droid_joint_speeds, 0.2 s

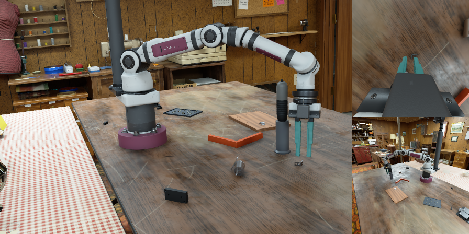R joints 47 70 44 -33 77 69, 354 -441 36, -12 -14 -98, -74 68 0, 18. Camera -315 -1402 450, 29 92 -25, 95 -32 -7

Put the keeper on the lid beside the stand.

[0.09, 0.05, 0.05, 0.24, -0.14, -0.11, 0.80]
